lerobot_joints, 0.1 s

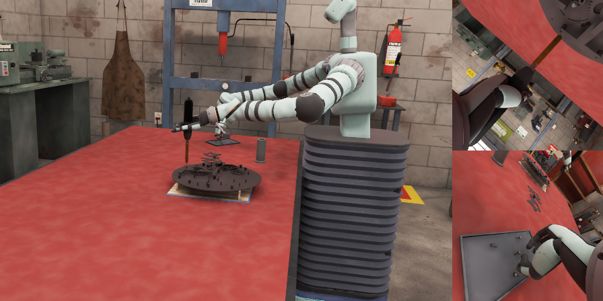R joints 59 39 -48 48 123 -77 -55, 588 -216 20, 0 0 -100, 16 99 0, 6, tips 15 26 90, 15 53 91, 6 37 62. L joints 36 70 -40 100 12 -52 3, 617 446 197, 63 76 -16, -72 65 25, 0, tips 15 -58 96, 18 -62 106, 4 -32 101. Torso joints 241. Base. Camera 215 1853 501, 16 -96 -25, -98 -17 5
{"right_j1.pos": 58.6, "right_j2.pos": 38.7, "right_j3.pos": -48.3, "right_j4.pos": 48.4, "right_j5.pos": 123.0, "right_j6.pos": -77.2, "right_j7.pos": -55.5, "right_grip.pos": 8, "right_thumb_x.pos": 14.5, "right_thumb_y.pos": 26.0, "right_thumb_z.pos": 90.2, "right_index_x.pos": 14.7, "right_index_y.pos": 53.3, "right_index_z.pos": 91.4, "right_middle_x.pos": 5.6, "right_middle_y.pos": 36.5, "right_middle_z.pos": 61.8, "left_j1.pos": 36.5, "left_j2.pos": 70.4, "left_j3.pos": -39.7, "left_j4.pos": 99.8, "left_j5.pos": 11.6, "left_j6.pos": -52.4, "left_j7.pos": 2.5, "left_grip.pos": 0, "left_thumb_x.pos": 14.7, "left_thumb_y.pos": -58.4, "left_thumb_z.pos": 95.6, "left_index_x.pos": 17.9, "left_index_y.pos": -62.3, "left_index_z.pos": 105.7, "left_middle_x.pos": 4.3, "left_middle_y.pos": -31.5, "left_middle_z.pos": 101.1, "t1.pos": 241.2, "forward.pos": 0.0, "left.pos": 0.0, "turn_left.pos": 0.0}

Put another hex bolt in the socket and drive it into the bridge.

{"right_j1.pos": 58.6, "right_j2.pos": 38.7, "right_j3.pos": -48.3, "right_j4.pos": 48.5, "right_j5.pos": 123.0, "right_j6.pos": -77.2, "right_j7.pos": -55.5, "right_grip.pos": 8, "right_thumb_x.pos": 14.4, "right_thumb_y.pos": 25.8, "right_thumb_z.pos": 90.2, "right_index_x.pos": 14.7, "right_index_y.pos": 53.2, "right_index_z.pos": 91.4, "right_middle_x.pos": 5.6, "right_middle_y.pos": 36.6, "right_middle_z.pos": 62.0, "left_j1.pos": 36.5, "left_j2.pos": 70.5, "left_j3.pos": -39.6, "left_j4.pos": 99.9, "left_j5.pos": 12.0, "left_j6.pos": -52.5, "left_j7.pos": 2.5, "left_grip.pos": 0, "left_thumb_x.pos": 18.5, "left_thumb_y.pos": -80.7, "left_thumb_z.pos": 76.2, "left_index_x.pos": 17.0, "left_index_y.pos": -53.6, "left_index_z.pos": 103.9, "left_middle_x.pos": 5.3, "left_middle_y.pos": -27.2, "left_middle_z.pos": 98.7, "t1.pos": 241.3, "forward.pos": 0.0, "left.pos": 0.0, "turn_left.pos": 0.0}
